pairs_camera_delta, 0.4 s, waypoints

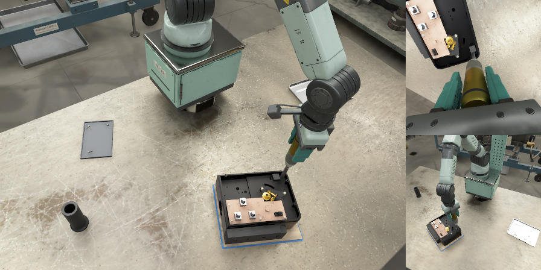R 234 35 752, -4 55 84, -2 -84 54, 42. Camera 829, 8 -60 -80

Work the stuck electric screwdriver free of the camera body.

position x=+1 y=+0 z=+1 rotation rx=-0.7 ry=+7.1 rz=+10.1
